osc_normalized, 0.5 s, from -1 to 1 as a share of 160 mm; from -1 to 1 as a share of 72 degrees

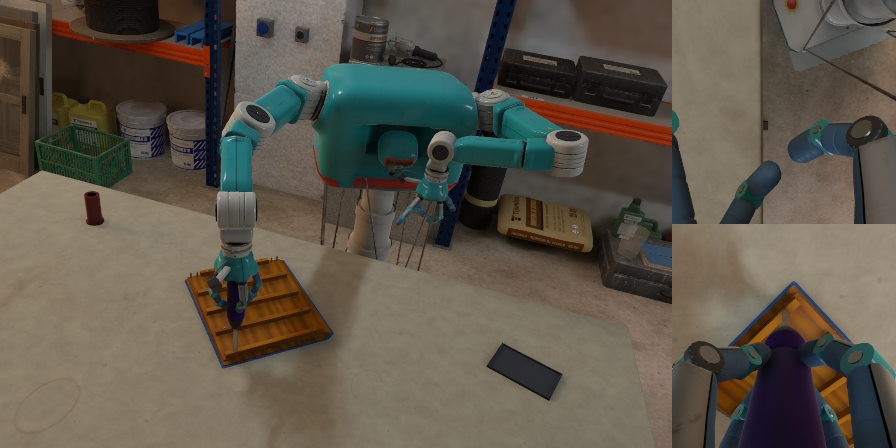R 617 -428 165, 0 2 -100, -94 -34 -1, 29, tips 0 -21 122, 21 0 122, 0 21 122, -21 0 122. L 254 71 149, 0 0 -100, -91 -40 0, 12, tips 0 13 111, 95 0 110, 0 -12 111, -96 0 109. Base. Camera 1492 -424 915, -83 17 -53, 13 99 12

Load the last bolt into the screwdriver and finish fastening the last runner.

[0.001, 0.002, 0.000, 0.000, 0.000, 0.000, 0.78, 0.000, 0.000, 0.000, 0.006, 0.000, 0.006, 0.000, 0.006, 0.005, 0.000, 0.000, 0.000, 0.000, 0.000, 0.000, 0.000, 0.000, 0.000, 0.80, 0.000, 0.000, 0.000, 0.000, 0.000, 0.000, 0.000, 0.000, 0.000, 0.000, 0.000, 0.000, 0.000, 0.000, 0.000]
